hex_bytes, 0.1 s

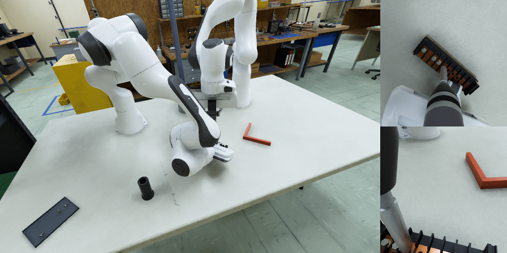R 81 548 603, 51 37 77, 83 -1 -55, 0. L 67 404 645, 0 100 0, 99 0 -12, 35. Camera 1360, -4 59 81, 100 7 0

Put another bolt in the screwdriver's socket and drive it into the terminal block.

800800800800800800FFF800801810800800800FEB
